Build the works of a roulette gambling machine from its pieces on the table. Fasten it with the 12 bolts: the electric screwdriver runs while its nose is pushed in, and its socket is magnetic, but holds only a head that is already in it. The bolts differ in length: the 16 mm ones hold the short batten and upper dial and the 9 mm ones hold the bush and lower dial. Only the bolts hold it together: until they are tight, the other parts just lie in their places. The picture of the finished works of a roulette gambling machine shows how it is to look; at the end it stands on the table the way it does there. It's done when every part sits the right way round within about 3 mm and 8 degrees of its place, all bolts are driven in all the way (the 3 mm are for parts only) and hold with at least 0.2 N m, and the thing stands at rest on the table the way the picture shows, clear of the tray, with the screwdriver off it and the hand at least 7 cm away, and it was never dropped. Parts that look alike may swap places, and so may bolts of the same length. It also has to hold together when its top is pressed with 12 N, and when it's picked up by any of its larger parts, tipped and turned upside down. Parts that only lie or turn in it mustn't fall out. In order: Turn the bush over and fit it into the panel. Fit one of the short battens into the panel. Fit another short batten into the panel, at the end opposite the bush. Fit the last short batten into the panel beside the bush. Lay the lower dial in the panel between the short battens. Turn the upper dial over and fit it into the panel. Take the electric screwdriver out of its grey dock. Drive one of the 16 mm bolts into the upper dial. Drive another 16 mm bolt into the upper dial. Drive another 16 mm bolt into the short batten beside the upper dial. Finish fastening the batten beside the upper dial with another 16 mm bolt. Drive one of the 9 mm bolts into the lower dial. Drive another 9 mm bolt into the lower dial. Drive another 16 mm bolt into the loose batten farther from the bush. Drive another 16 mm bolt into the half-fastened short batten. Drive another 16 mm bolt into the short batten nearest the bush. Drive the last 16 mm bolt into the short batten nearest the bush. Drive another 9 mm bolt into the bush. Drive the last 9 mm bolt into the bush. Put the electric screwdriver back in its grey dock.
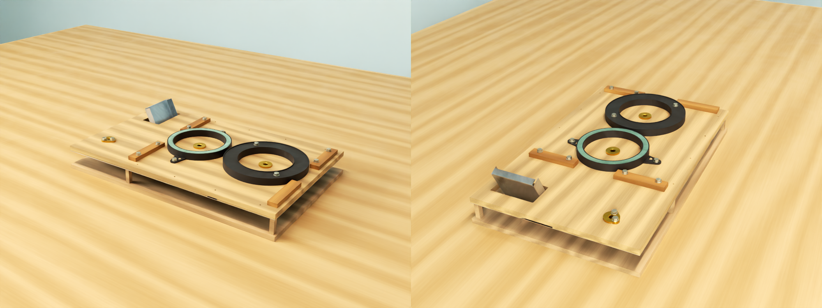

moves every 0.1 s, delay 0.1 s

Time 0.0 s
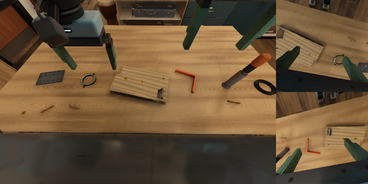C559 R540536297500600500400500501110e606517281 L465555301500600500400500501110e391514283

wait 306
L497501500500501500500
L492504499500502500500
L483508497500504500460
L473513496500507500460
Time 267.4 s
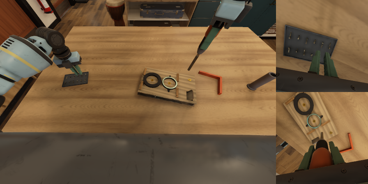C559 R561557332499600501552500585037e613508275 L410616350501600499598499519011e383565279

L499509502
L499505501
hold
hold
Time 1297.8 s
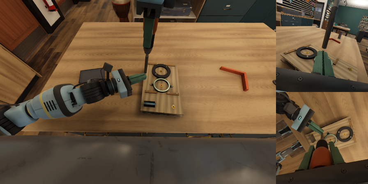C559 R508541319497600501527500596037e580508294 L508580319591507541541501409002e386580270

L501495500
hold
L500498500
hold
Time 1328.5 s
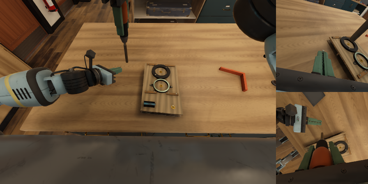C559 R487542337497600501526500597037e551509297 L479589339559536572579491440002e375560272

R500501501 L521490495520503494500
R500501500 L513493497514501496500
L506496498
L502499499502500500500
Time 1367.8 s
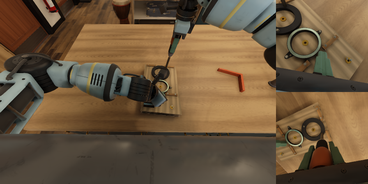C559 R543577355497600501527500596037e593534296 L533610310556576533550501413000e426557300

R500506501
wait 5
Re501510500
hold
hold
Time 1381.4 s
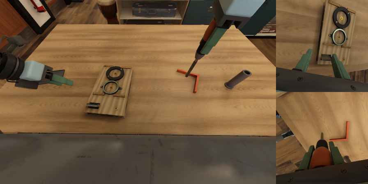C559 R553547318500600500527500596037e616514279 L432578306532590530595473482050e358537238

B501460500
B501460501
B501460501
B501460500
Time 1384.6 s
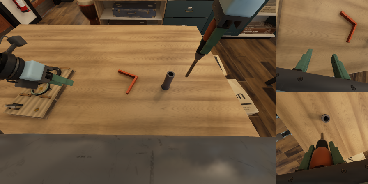C559 R550549316500600500527500596037e614516277 L429580305532590530595473482050e355539236

hold
R500499500
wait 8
R498499502
R495500505
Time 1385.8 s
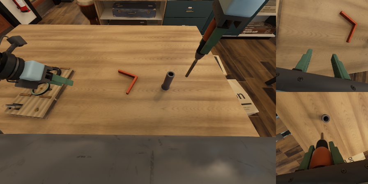C559 R550549316500600500527500596037e613516278 L429580304532590530595473482050e355539236

R490501509500500501500
R485503514
R483503518501500502500
R482503519501500502500
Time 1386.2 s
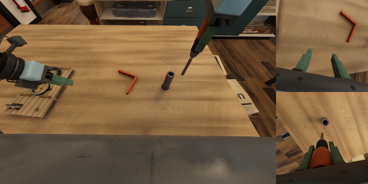C559 R545550321499600500527500596037e608517282 L429580304532590530595473482050e355539236

R485502515
R490502511500500501500
R495500506
R498499502
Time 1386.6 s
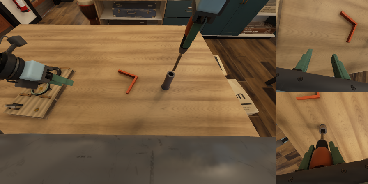C559 R540552327496600501527500596037e603517285 L429580304532590530595473482050e355539236

hold
R500499500
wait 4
R500501500
R500503500
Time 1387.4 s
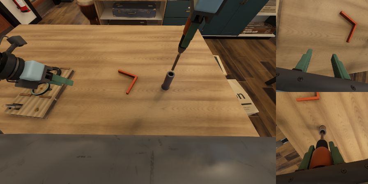C559 R539552328496600501527500596037e603517285 L429580304532590530595473482050e355539236

R500507500
R501511501
R501513501
R500514500
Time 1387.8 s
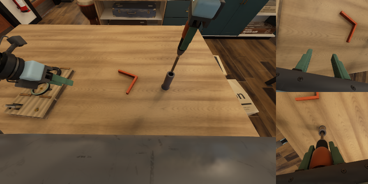C559 R540556328496600501527500596037e604520285 L429580304532590530595473482050e355539236

R499516499501500500500
R500519499
R501523500
R501526501e504510500
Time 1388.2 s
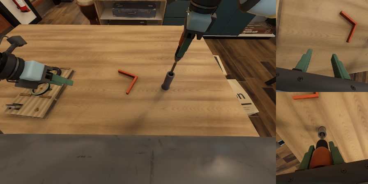C559 R540564328496600502527499596037e606524286 L429580304532590530595473482050e355539236

R501526500
R500525500
R500523500
R500516500
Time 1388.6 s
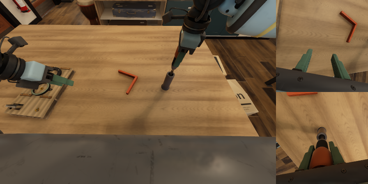C559 R540577328496600501527500596037e607530286 L429581305532590530595473482050e355539236

R500512499
R500509499
R500508500
R500506500
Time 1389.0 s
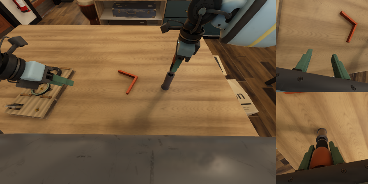C559 R540582328496600502527499596037e607532286 L429581305532590530595473482050e355539236

R500504500
hold
hold
hold
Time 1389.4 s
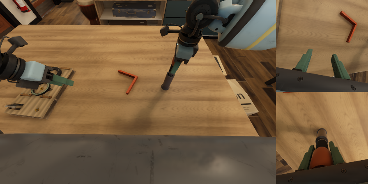C559 R540584328496600502527500596037e607533286 L429581305532590530595473482050e355539236

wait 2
R499500500
R499502500
R499503500
R500502499
R500501499
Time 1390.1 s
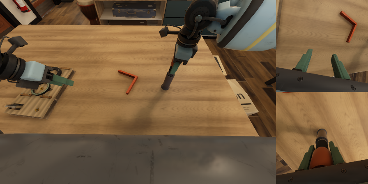C559 R540585328496600501527500596037e607533286 L429581305532590530595473482050e355539236

R501501500
R500502500
R500502500
R500503501
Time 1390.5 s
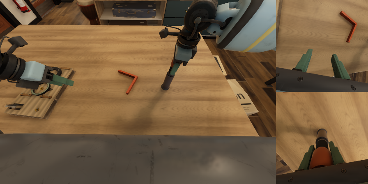C559 R540586328496600501527500596037e607534286 L429581305532590530595473482050e355539236

R500499500
hold
hold
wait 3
R500499500500500500527
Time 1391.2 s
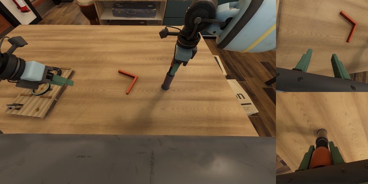C559 R540586328496600501527500596037e607534286 L429581305532590530595473482050e355539236

R500500500
hold
hold
hold
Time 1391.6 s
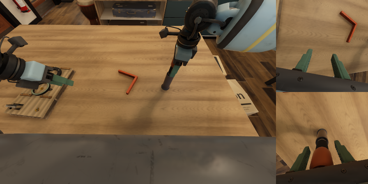C559 R540586328496600502527500596064e607534286 L429581305532590530595473482050e355539236

R500497500
R500491500
R499481500
R499472500
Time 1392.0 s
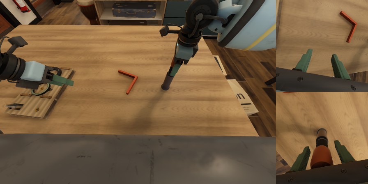C559 R540581328496600501527500596064e607532286 L429581305532590530595473482050e355539236

R499467501
R499466501
R500466501
R500467500
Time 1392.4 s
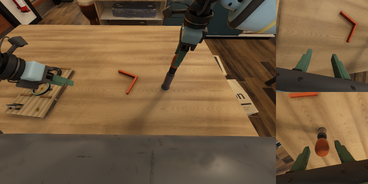C559 R539567328496600502527499596064e605525286 L429581305532590530595473482050e355539236

R499472499
R499480499
R500488500
hold
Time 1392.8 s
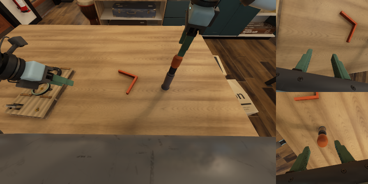C559 R539557328496600501527500596064e604521286 L429581305532590530595473482050e355539236

hold
hold
hold
hold
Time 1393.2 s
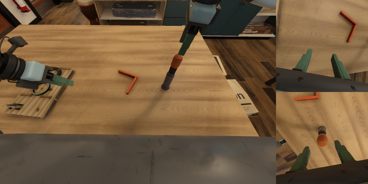C559 R539557328496600501527500596064e604521286 L429581305532590530595473482050e355539236

hold
hold
hold
hold
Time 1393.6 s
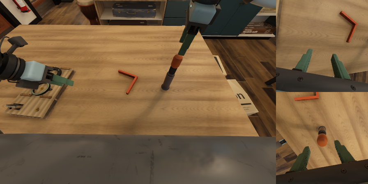C559 R539557328496600501527500596064e604521286 L429581305532590530595473482050e355539236

done
